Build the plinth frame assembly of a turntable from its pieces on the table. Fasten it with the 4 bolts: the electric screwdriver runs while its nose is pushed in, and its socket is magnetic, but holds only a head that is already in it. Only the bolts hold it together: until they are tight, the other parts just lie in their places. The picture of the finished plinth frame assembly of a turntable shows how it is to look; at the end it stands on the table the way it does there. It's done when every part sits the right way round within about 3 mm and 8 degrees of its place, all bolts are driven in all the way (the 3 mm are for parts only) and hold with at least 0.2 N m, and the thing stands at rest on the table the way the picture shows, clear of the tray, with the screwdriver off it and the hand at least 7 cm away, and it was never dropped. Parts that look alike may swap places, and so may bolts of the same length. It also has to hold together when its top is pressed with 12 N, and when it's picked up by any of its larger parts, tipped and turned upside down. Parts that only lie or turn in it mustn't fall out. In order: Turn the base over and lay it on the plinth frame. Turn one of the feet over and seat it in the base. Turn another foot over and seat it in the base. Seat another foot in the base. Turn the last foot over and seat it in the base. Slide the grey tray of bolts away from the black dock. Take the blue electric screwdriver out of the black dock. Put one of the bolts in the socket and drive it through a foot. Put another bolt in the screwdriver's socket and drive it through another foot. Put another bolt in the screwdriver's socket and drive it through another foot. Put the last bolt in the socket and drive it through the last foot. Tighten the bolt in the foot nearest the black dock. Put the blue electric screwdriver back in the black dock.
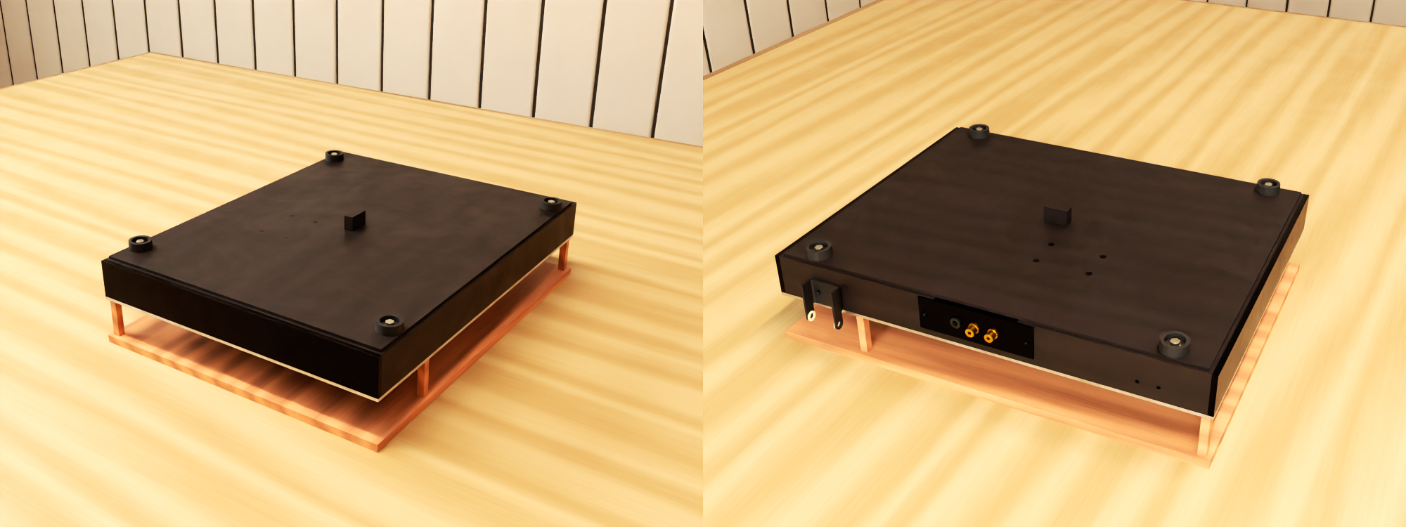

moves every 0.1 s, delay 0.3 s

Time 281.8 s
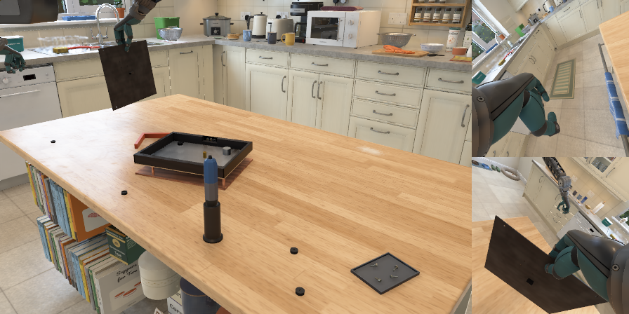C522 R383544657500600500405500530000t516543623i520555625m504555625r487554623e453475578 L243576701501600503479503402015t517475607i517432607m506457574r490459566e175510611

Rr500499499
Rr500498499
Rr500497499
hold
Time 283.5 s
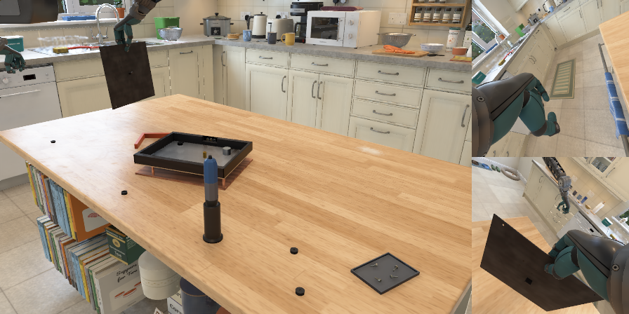C522 R383544657500600500405500530000t516543623i521555625m504555625r487554624e453475578 L243576701501600503479503402015t517475607i517432607m506457574r490459566e175510611

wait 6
B500500499
B502499494
B504497484
R500499500 B507495472
B510493460
Rr501498499 B513491450
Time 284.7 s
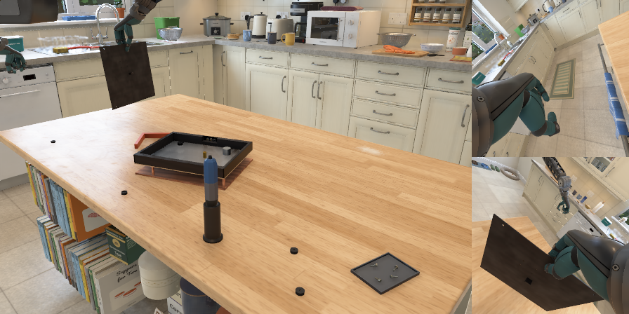C522 R384544656500600500405500531000t516543623i521555625m504555626r487554624e453475578 L244576702501600503478503402015t517475607i517432607m506457574r490459566e175510612

B516490441
B520489433
L500500501501500500500 B522489426
B524489421
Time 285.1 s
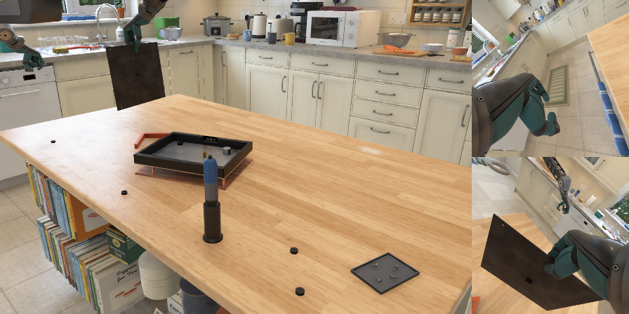C522 R396544650500600500409500542000t516543623i522555625m504555626r487554624e455475566 L262576712501600503467503406015t517475607i517432607m506457574r490459566e182510629

B525490418
B527491416
B527493415
B527495416
